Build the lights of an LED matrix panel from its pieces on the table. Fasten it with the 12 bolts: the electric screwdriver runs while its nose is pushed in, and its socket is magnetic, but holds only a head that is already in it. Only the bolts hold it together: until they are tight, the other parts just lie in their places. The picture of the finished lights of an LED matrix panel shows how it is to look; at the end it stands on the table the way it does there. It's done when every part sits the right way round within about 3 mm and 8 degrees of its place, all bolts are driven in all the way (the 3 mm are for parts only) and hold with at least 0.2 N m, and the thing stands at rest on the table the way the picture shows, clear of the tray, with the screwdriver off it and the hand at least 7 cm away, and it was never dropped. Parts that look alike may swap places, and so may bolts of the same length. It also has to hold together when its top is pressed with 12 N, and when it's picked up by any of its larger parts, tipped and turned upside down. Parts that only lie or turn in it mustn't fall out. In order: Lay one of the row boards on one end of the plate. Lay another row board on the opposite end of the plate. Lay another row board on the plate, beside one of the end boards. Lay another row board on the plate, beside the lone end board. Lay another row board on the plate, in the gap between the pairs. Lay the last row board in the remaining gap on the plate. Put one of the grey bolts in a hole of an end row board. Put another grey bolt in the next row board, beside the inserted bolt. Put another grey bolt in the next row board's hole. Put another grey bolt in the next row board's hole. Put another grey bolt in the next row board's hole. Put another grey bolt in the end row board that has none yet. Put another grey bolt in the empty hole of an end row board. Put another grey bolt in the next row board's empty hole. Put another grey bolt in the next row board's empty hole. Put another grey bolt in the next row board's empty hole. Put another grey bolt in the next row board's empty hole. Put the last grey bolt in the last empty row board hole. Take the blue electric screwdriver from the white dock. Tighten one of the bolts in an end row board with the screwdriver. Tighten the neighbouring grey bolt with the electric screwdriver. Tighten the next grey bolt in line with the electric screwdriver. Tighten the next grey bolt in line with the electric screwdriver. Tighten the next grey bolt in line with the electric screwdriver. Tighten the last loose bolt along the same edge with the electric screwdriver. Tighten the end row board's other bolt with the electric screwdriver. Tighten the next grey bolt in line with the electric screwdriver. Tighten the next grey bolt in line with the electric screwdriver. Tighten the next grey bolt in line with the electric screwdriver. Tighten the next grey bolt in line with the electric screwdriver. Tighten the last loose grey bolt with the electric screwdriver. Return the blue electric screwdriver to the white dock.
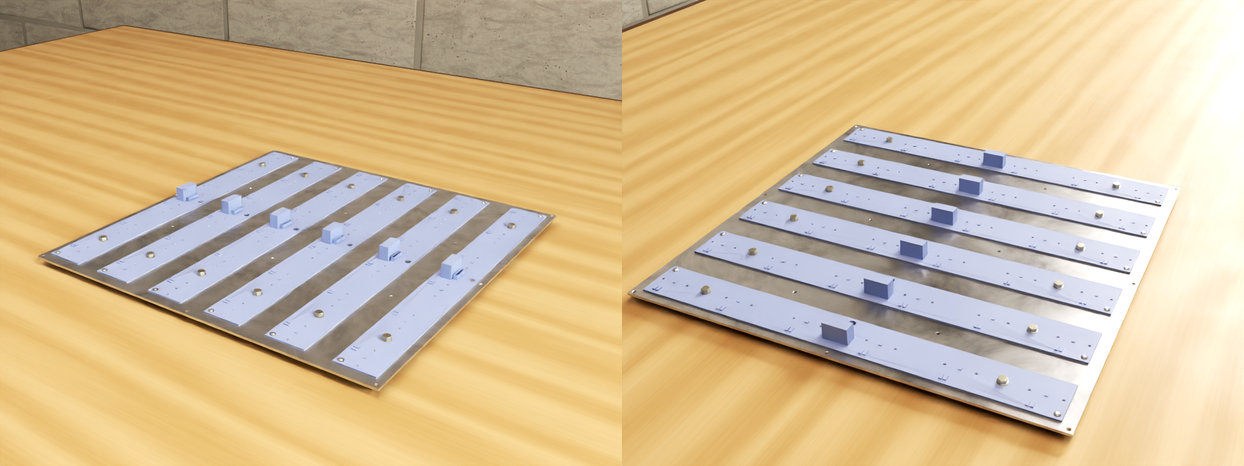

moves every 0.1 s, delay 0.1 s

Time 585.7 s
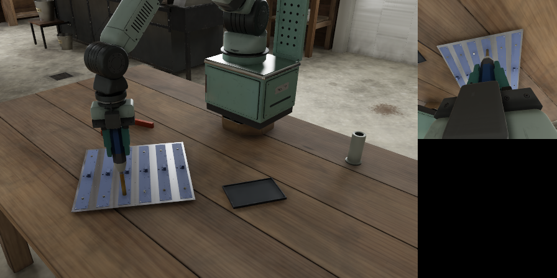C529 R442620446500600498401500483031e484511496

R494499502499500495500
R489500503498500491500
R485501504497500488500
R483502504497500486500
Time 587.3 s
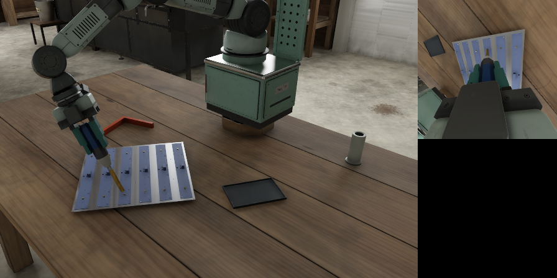C529 R430619451538591484408535480031e460526508

R528494514492502513500
R528496513493502512500
R524498512494502510500
R520499509495502508500
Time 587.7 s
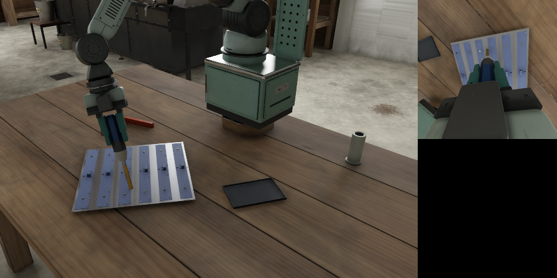C529 R443617456517594472403512481031e470502518

R514500506497501505500
R509501503498501503500
R504500502
hold
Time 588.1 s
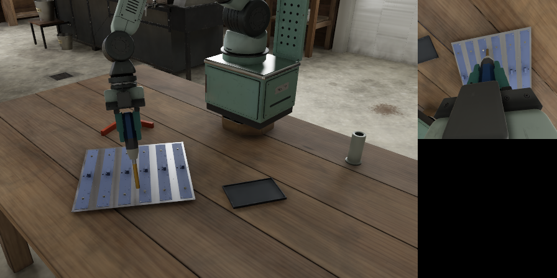C529 R448617459510594467402504483031e472499520

hold
R500500499500500501500
hold
R500499500
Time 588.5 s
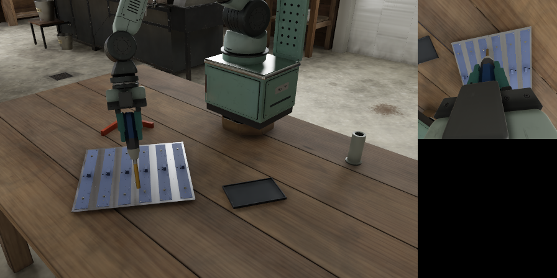C529 R448617459509594467402503483031e472498520

hold
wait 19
R501499500
R504500501
R508500502499500500500
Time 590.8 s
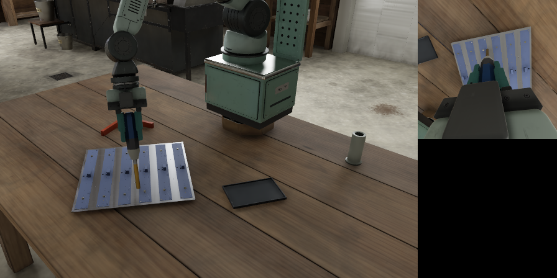C529 R449618459509594467401503483031e472498520

R509500501
R507501500
R505502500
hold
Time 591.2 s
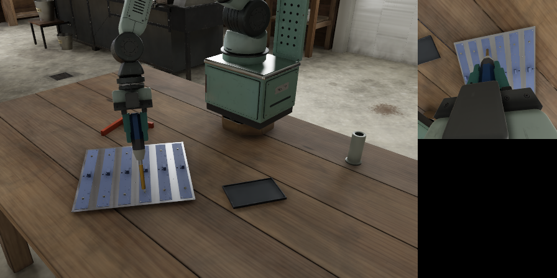C529 R452618459509594466402503483031e473498520

R501501500
hold
R500500500
R499500500
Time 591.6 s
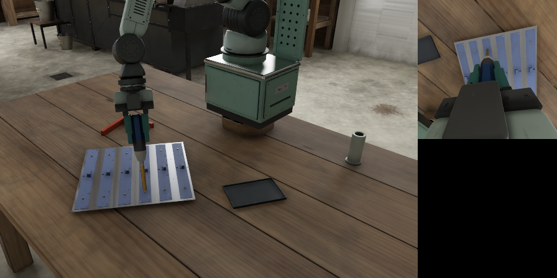C529 R453619459509594466401503483031e473498520

R499500501
hold
R500500501
hold
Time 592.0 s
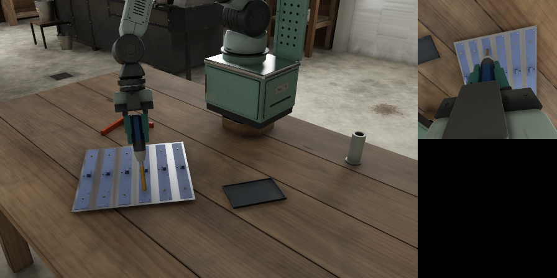C529 R453619459509594466402503483031e472498520

R501499498502500500500
R502498495504500501500
R501498494505500502500
R501498495505499501500
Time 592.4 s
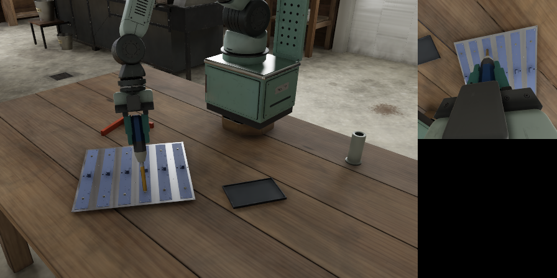C529 R453619458508595470402503483031e476498516

R501499495504500501500
R502499495504500502500
R502499494505500502500
R501500494505500502500
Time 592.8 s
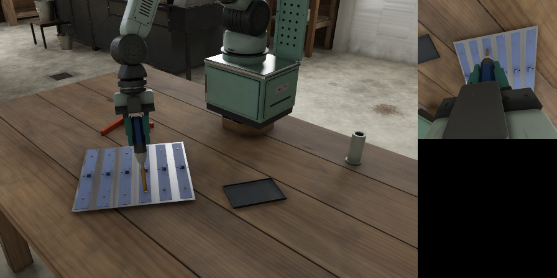C529 R454618456507597476402502483031e480498512

R501500494504500502500
R501500494504500502500
R501499494504500502500
R501499494504500502500
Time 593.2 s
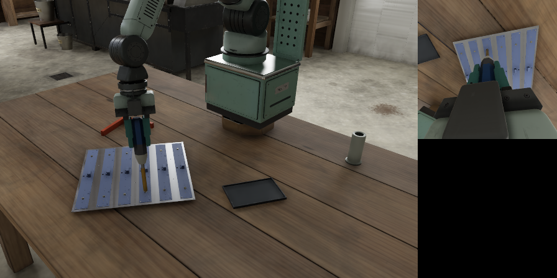C529 R454618453505599484402502483031e485499506

R501499494504501502500
R501499495503501502500
R501498496502500501500
R500498497
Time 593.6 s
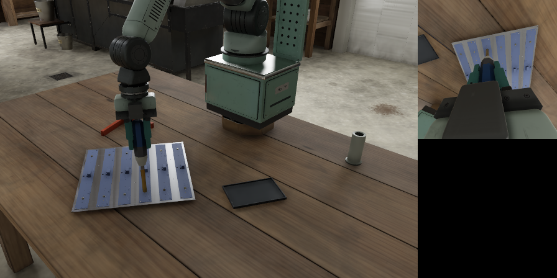C529 R455618451502599490401501483031e489501501

R500499499500500500500
R500499499
hold
hold
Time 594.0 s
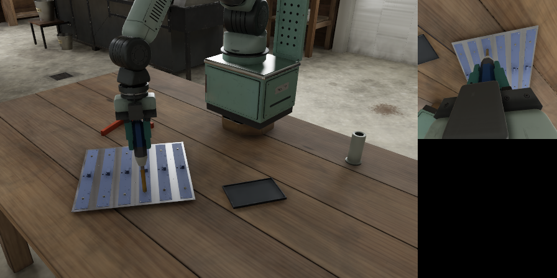C529 R455618450502600491401501483031e490501500

hold
hold
hold
hold
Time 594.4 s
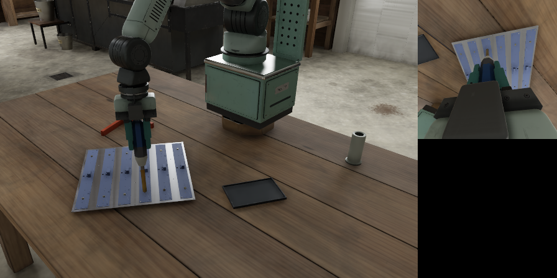C529 R455618450502600491401501483031e490501500

hold
hold
hold
hold
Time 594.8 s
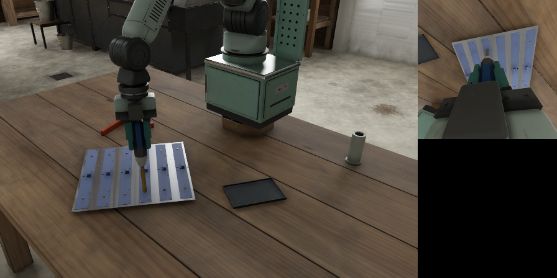C529 R455618450502600491401501483031e490501500

hold
hold
hold
hold
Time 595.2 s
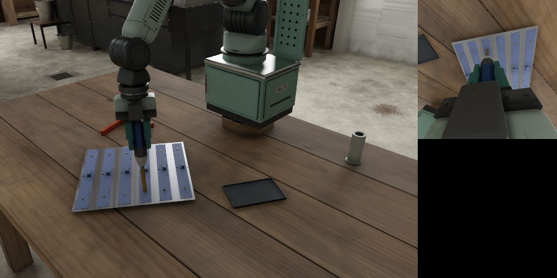C529 R455618450502600491401501483031e490501500

hold
R500500498500500500500
R500501498501500501500
R501502498501500501500e506504493
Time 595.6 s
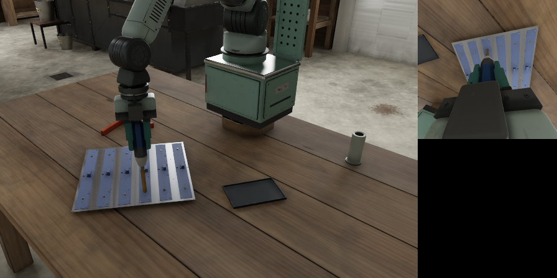C529 R455618450502600492401501483031e490502500

R501503498
R501504497501500501500
hold
R501504498500500500500
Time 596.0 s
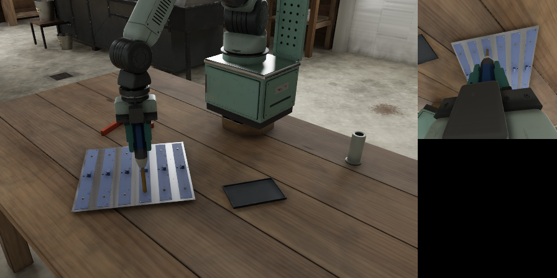C529 R455619449501600495401500483031e492503497

R501504498501500500500
hold
R501504499500500500500
R501504499500500500500
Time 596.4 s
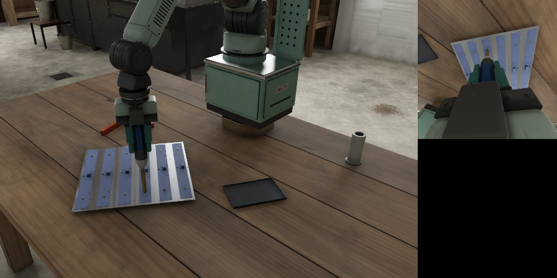C529 R455619449501600496401500483031e493504496

hold
hold
hold
hold
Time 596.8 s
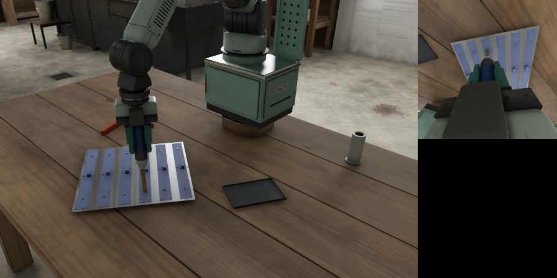C529 R455619448501600497401500483031e493504495

R500504500
hold
hold
hold
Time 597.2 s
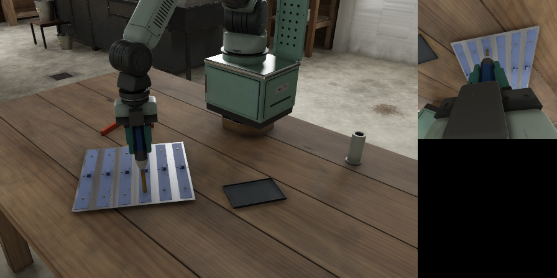C529 R455619448501600497401500483031e493505495

hold
hold
R500504500
hold
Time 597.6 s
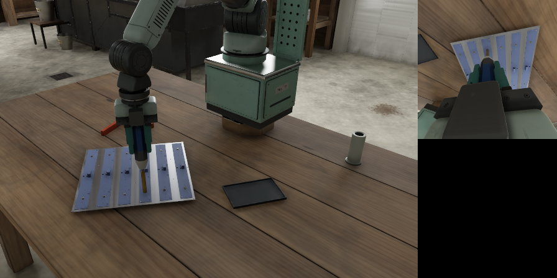C529 R455619448501600497401500483031e493505495

hold
hold
R501504500
hold
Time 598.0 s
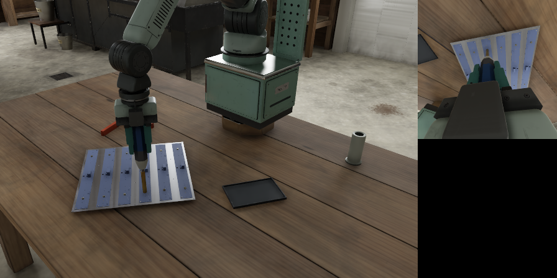C529 R455619448501600497401500483031e493505495

hold
hold
R500504499
hold
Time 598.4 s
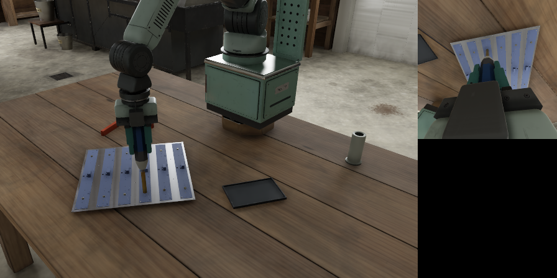C529 R455619448501600497401500483031e493505495

hold
hold
hold
hold
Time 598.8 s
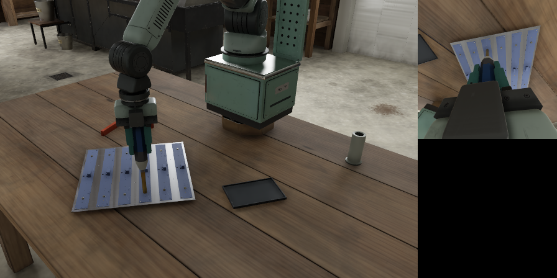C529 R455620448501600498401500483031e493505495

hold
hold
hold
hold
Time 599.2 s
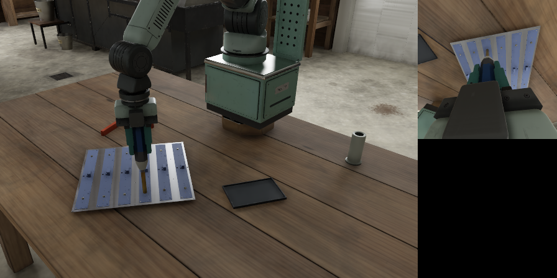C529 R455620448501600498401500483031e493505495

hold
hold
R500502500
R498499500499500499500
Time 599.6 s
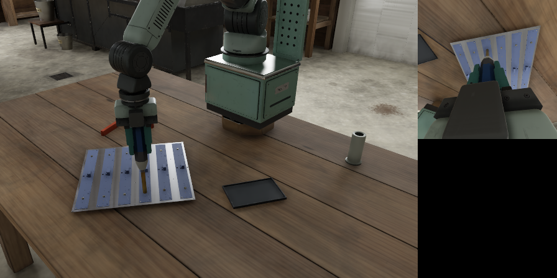C529 R455619448501600498401500483031e493505495

R495498499500500496500
R490500498502501492500
R486501496503501489500
R482502496503500487500
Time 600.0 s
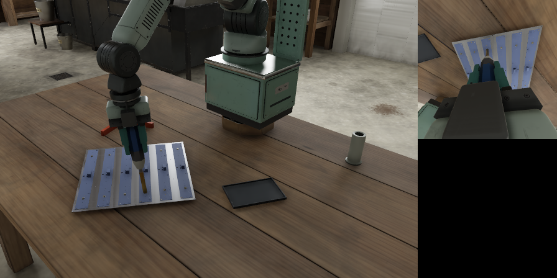C529 R452619447510599500402510483031e489508495

R481503495503500486500
R481504495504500486500
R484504495503500487500
R486505496503500488500
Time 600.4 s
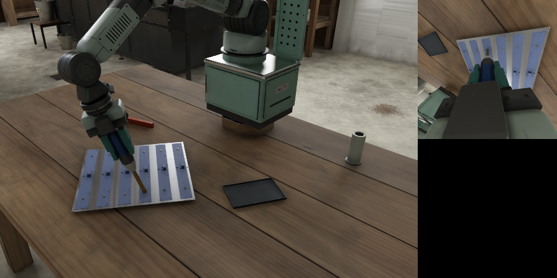C529 R444621445535593507408536485031e472528494

R489504497502500491500
R493502499502500495500
R497497499
R500492499501500501500
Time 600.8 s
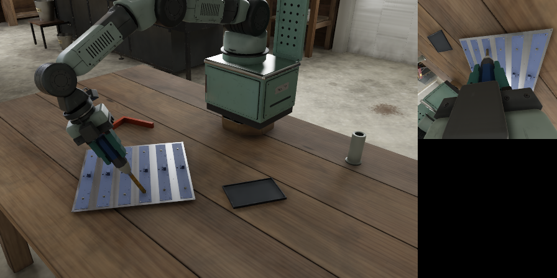C529 R441622444543590509412544486031e468539494

R507490497502500504500
R520491495504499509500
R531493494506498511500
R531494496506498511500
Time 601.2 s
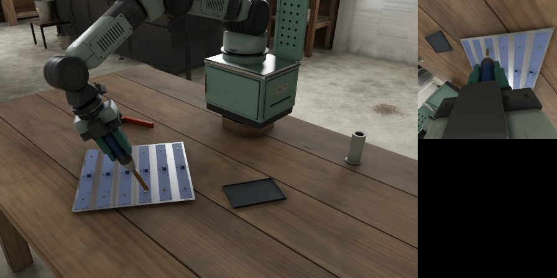C529 R447618443535593513408537487031e473533492

R526496497505498509500
R516498498503498506500
R510499499
hold
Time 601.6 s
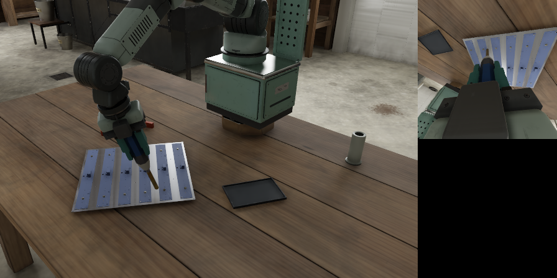C529 R456617442523595520405526486031e485523488

R501499499
hold
hold
hold
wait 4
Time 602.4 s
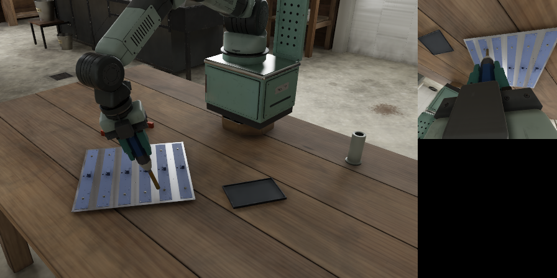C529 R457617441524595520405527486031e485523488

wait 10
R502500502
R504501504499501499500
R505501504497501498500
R505501505497500497500
R504501504499500498500
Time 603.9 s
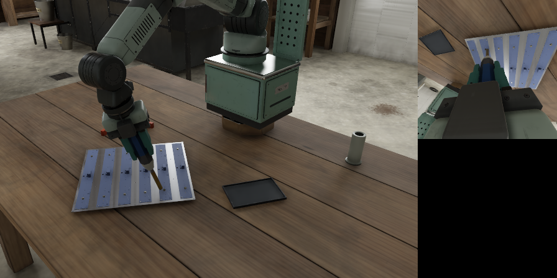C529 R458618443525595518405528486031e485521489

R502501502
R501501501
R500502500
hold
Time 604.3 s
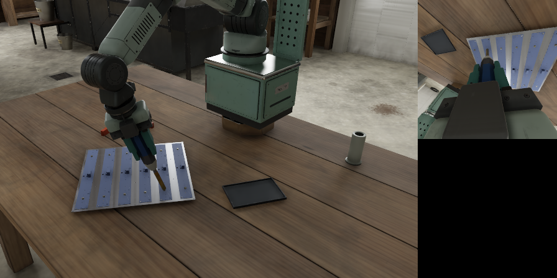C529 R460619444527595517405529486031e485520490

hold
R500501500
R499500500
hold
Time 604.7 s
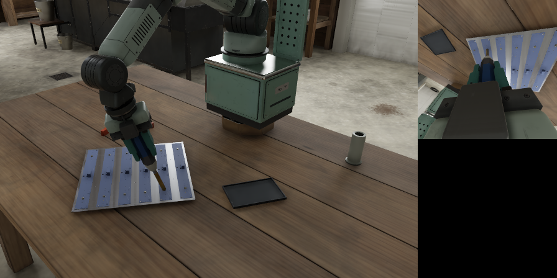C529 R460620444527595517405529486031e485520489

R499499500499500501500
R501499501498500502500
R503498502498500504500
R505497503497500505500
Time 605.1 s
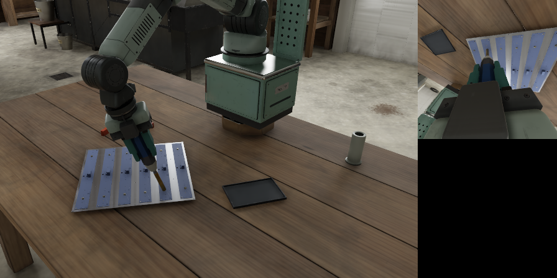C529 R460620444526595516405529486031e485519490

R505497504497500504500
R504498504497500504500
R504497503498500504500
R504497503498500504500
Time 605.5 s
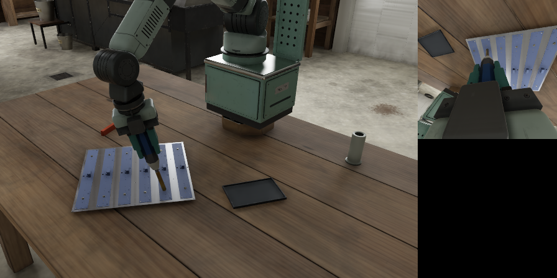C529 R462619446520597512404522485030e488513492

R503498503497500503500
R504498504497500504500
R504498504497500504500
R505498503498500504500
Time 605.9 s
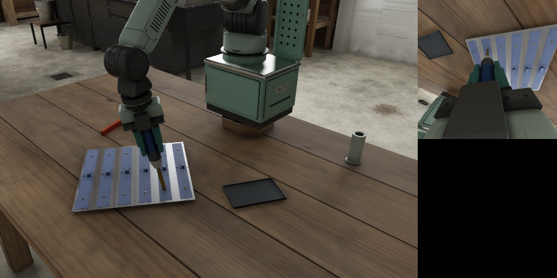C529 R464618447514599507402515484031e492507494

R504498503498500504500
R504498503498500504500
R504498503498500503500
R503499502499500503500
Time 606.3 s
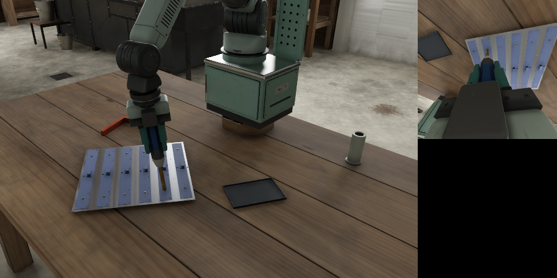C529 R466618448508600503402509484031e496503495

R502499502499500502500
hold
hold
R500499500
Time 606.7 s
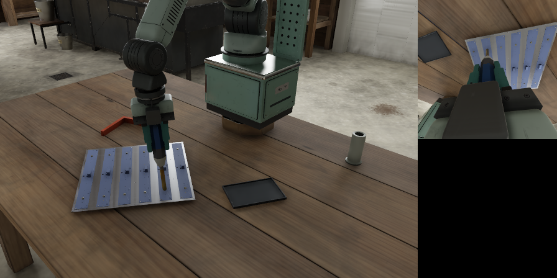C529 R467618449506600501402506484031e496502496

hold
hold
hold
hold
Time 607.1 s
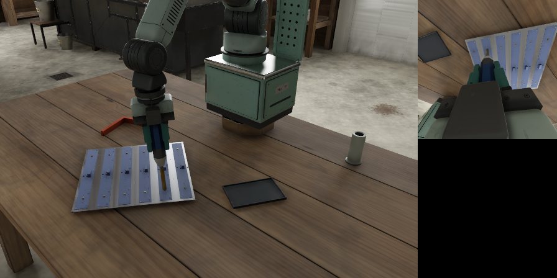C529 R467618449506600501402506484031e496502496

hold
hold
hold
hold
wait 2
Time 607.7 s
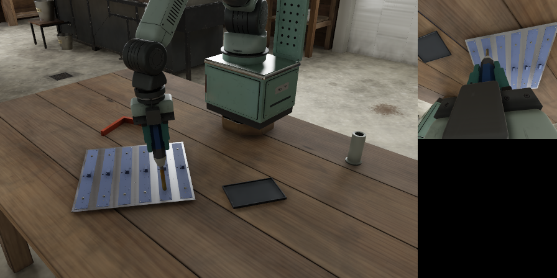C529 R467618449506600501402506484031e496502496

hold
hold
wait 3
R501500500
R502500501500500501500
